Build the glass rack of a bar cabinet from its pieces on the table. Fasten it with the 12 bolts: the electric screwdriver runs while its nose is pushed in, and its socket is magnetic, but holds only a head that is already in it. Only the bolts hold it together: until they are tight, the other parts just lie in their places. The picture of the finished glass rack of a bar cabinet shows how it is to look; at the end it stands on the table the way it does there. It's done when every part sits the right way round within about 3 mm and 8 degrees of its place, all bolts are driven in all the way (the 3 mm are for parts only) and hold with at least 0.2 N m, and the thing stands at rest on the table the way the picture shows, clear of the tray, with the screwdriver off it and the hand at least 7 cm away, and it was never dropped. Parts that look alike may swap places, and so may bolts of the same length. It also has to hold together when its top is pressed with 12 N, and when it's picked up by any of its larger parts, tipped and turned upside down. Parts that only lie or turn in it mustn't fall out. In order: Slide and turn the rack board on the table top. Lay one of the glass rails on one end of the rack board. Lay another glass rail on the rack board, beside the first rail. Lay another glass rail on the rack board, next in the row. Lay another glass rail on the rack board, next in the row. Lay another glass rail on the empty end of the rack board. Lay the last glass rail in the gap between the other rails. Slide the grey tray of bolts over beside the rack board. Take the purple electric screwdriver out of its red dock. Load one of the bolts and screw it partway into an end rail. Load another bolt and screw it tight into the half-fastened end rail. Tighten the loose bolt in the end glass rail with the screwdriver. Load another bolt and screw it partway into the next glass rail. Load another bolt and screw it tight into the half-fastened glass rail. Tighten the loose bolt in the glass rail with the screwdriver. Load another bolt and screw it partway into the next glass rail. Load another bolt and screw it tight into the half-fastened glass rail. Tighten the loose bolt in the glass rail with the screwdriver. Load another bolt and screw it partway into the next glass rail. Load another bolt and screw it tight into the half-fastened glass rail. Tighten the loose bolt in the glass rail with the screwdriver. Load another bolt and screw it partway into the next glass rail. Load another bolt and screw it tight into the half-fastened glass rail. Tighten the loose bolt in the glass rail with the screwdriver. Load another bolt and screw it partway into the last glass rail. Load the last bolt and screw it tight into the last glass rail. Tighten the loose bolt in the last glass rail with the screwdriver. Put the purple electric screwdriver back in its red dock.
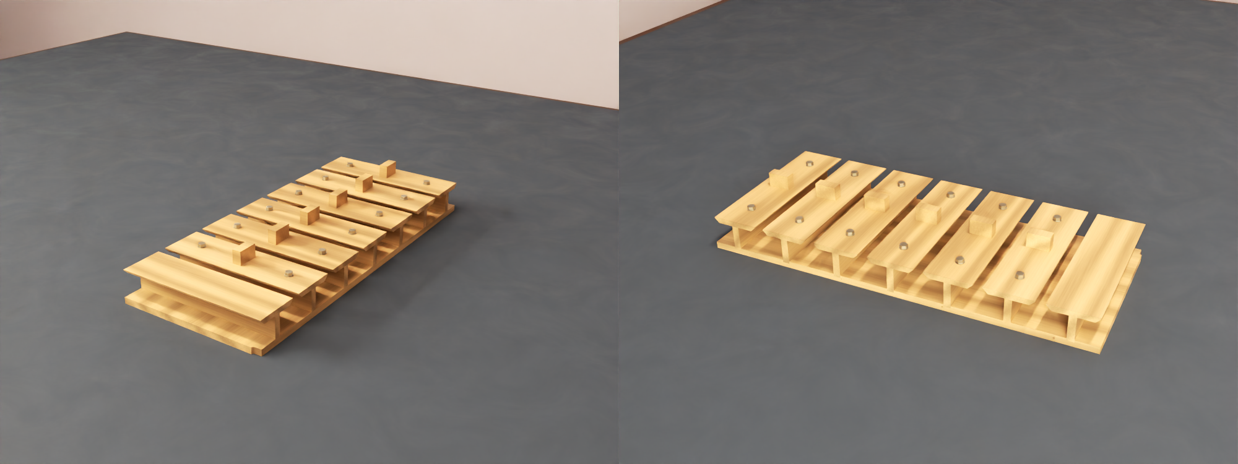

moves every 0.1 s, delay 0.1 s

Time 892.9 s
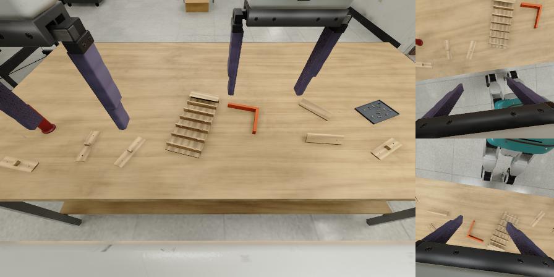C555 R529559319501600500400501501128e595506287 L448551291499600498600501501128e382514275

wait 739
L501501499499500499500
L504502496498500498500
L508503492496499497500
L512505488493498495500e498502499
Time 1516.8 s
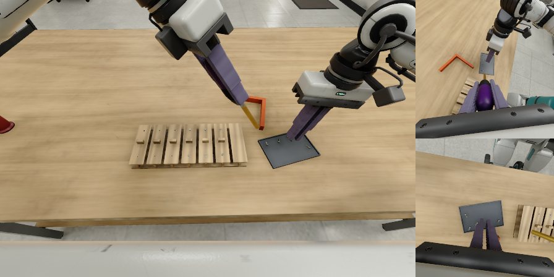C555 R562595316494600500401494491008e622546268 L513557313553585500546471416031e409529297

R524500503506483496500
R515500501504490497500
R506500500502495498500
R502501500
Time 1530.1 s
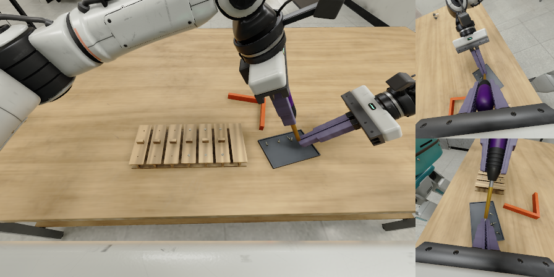C555 R563599312433574499500501600002e633545242 L545570313553585501488509401031e436534303

L500500500486479499500
L500499500486479500500
L500499500487480500500
L500499500487480500500
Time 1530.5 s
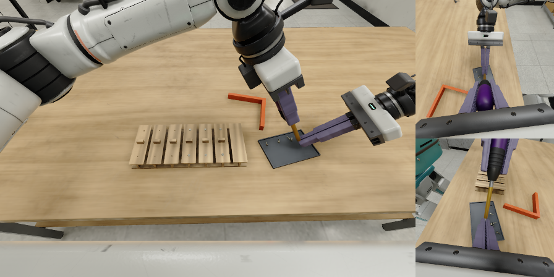C555 R563599312433574499500501600002e633545242 L545570313553585501520488403031e436534303

L500499500486480500500
L500500500490485500500
hold
hold
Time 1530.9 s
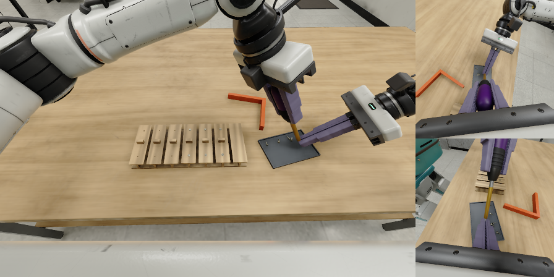C555 R563599312433574499499501600001e633545242 L545570313553585500545472415031e436534303

hold
L500499500e522552495
hold
R500500501500501500500
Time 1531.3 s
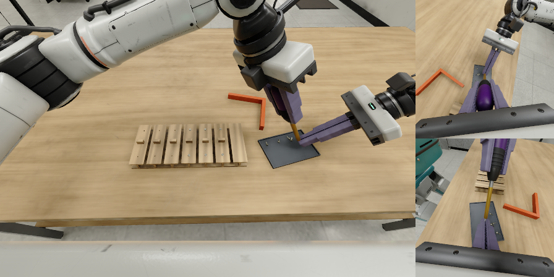C555 R563599312433574499499501600002e633545242 L545570313553585500545472415031e440543302

R500499500
hold
hold
hold
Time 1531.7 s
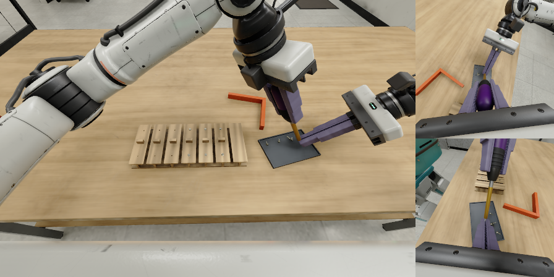C555 R563599312433574499500501600002e633545242 L545570313553585500546471416031e441547301

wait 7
R500501500500500500515
R500501500500500500509
hold
R500500500
hold
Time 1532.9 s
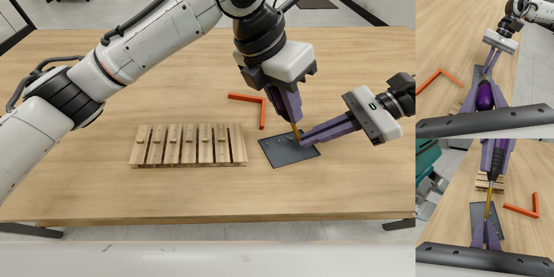C555 R563599312433574499500501600011e633545242 L545570313553585500546471416031e442547302

hold
hold
L498496500
L495492500
R499498500 L488486500500500501500
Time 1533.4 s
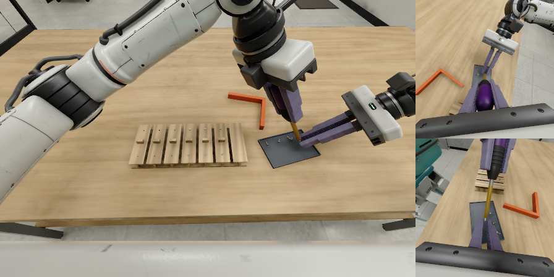C555 R563599312433574499500501600011e633545242 L544569313553585500546471416031e441547302

R498496500 L480481499501501502500
R494488500 L470480497502504504500
R487479500 L461484494503507508500
R476478501500500499500 L454488493504510511500
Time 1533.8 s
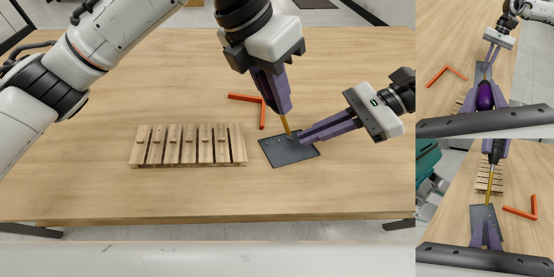C555 R561595312433574499500501600011e633545242 L534562313549587500544475413031e437543302

R466482501500500498500 L450492492505511513500
R458490502500500498500 L448494492505512513500
R452497502500500498500 L448495492505513514500
R450500502500500498500 L449496492504513515500
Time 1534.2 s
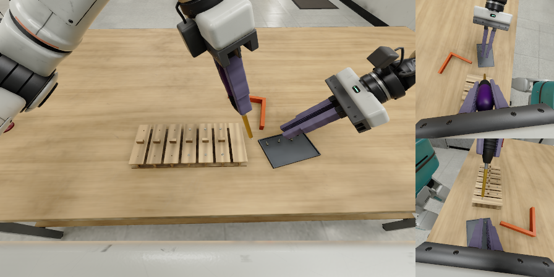C555 R542589313436577499500502600011e629549254 L510558309530595500529491405031e426535302

R450500502500500498500 L449496492503512515500
R449500503500500498500 L449497491502512514500
R449500503500500497500 L450498492502513514500
R450501502500500497500 L454501493501512513500
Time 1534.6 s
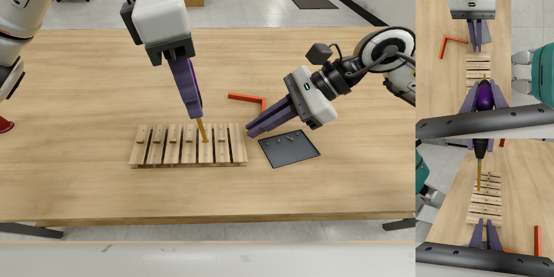C555 R523589314439579498500502600011e621554266 L490557306512599501515499401031e419532301

R450500502501500498500 L461504493500510511500
R450500503501500498500 L473510495500507507500
R450500503500500498500 L486514498500504504500
R454501502500501498500 L495514500
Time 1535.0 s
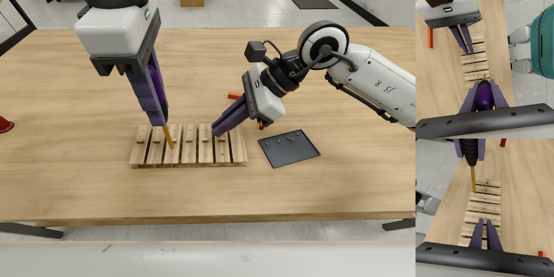C555 R501589315442582498500502600011e606556282 L476561303499600501501501400031e409527297

R460502502501501498500 L499509500
R472505501501500499500 L500504499
R484508501 L500501500
R493509501
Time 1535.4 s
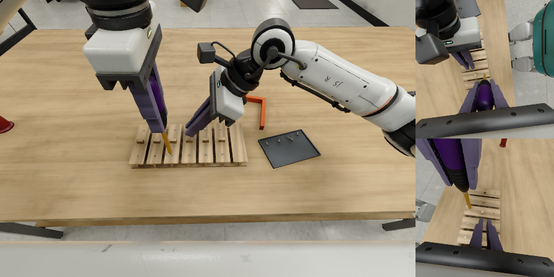C555 R485592316444583498500502600011e590557292 L475564303498600501501501400031e408529297

R498509500
R500507499500500500500
R501505500
hold
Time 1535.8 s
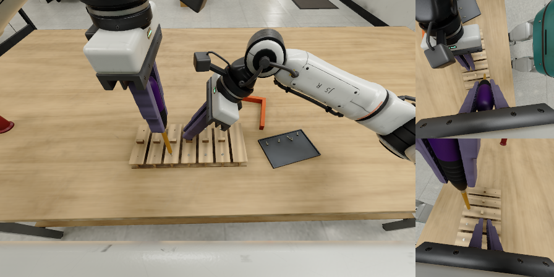C555 R485595316444583498500502600011e590558291 L475564303498600501501501400031e408529297

hold
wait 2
Re494513497
hold
hold
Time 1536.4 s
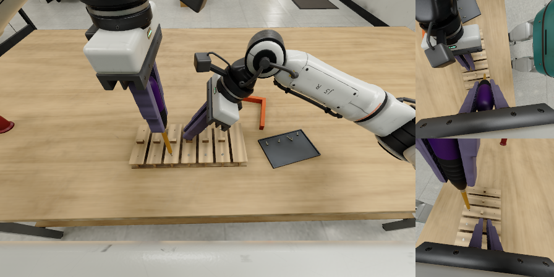C555 R485595316444583498500502600011e588562291 L475564303498600501501501400031e408529297

hold
hold
hold
hold
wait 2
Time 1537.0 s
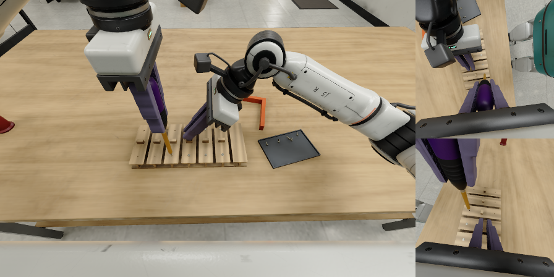C555 R485595316444583498500502600011e588562291 L475565303498600501501501400031e408529297

hold
hold
hold
hold
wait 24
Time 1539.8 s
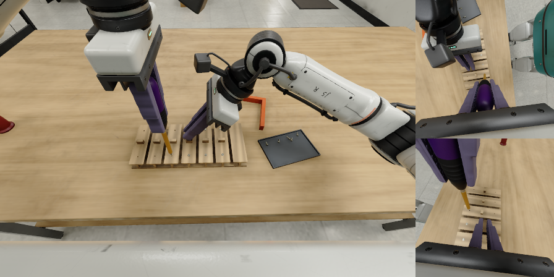C555 R485595316444583498500502600011e588562291 L475565303498600501501501400031e408529297

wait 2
L500498500
L500496500e497492498
L500494500
L499493500e497488497
R500501500 L500493500
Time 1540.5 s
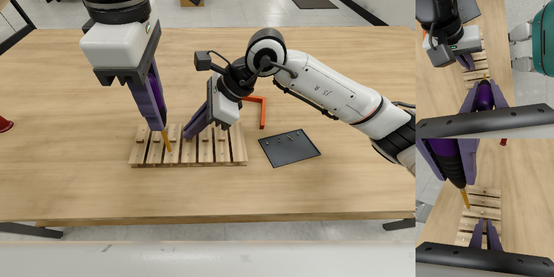C555 R485594316444583498500502600011e588561291 L475562303498600501501501400031e407526296

R500500500 L500495500e497489498
R502496500501499499500 L501497501
R504492500502497498500
R511491500504492496500 L500497500e498496498
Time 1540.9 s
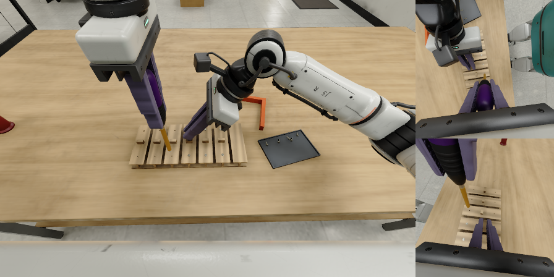C555 R485595316445583499499501600011e588561291 L475562303498600501501501400031e407523295

R518491499508485494503 L500493500e498490497
R527495499511479490500 L503489500500498497500e496487496
R534499499514474488500 L506487502499494494500e493485494
R538504500515471486496 L512489505497490490500e489486491
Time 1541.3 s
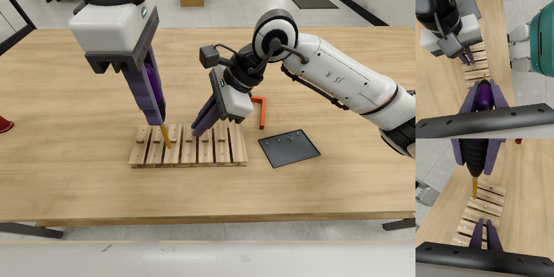C555 R493591316453588498478491597014e590556292 L476559304499600501502501400031e406519294

R540506501516470485495 L520492509495485484500e486493491
R540504501516469485500 L525497513494481480500
R540503501516469486504 L527501514494478477500
R539503502515470486500 L526503515494479478500
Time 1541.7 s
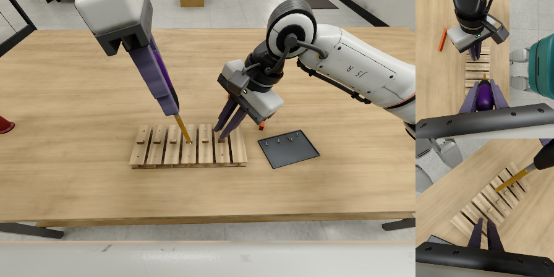C555 R510593317473596504436479573008e596550291 L484556307521598496522491403031e400518291

R539502503516470485500 L523501514495481480500
R539502503516470485500 L518501510496486485500
R538502504516470485500 L511500506497491490500e492508495
R535502504515472486500 L506499503498496495500
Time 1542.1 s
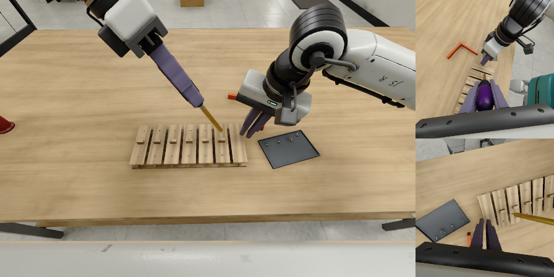C555 R528594319489598519407483531008e605545285 L494557313549587499543474414031e394527289

R530501503513475488500
R522500502509481491500
R514500501506488494500 L500499500501500500500
R507500501503494497500
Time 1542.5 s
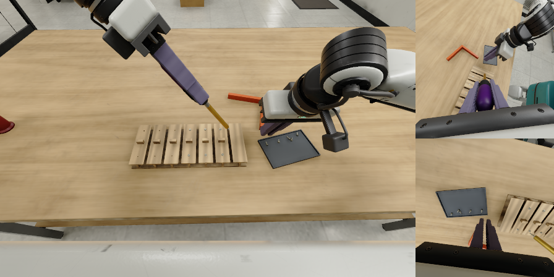C555 R540594321496594535400498493008e615543277 L495557314553585499545471416031e393527288

hold
hold
R500500500
hold
hold
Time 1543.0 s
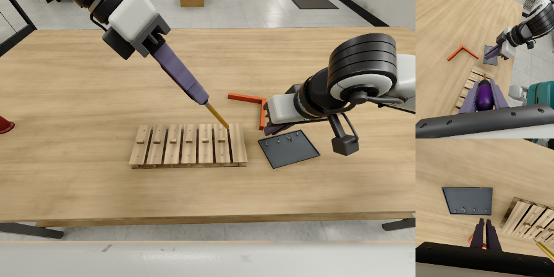C555 R542594321496593537401501488008e616543275 L495557314553585500545471416031e392527288

hold
hold
hold
hold
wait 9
